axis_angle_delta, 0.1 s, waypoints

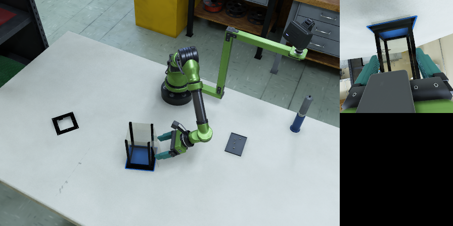R 401 117 96, 30 -77 -56, 93 36 0, 85. Camera 1149 536 1326, -58 -29 -76, -46 89 1

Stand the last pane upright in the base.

position: 0.0 0.0 -0.2; rotation: -0.79 -0.60 -0.06 0.1; gripper: 7.5
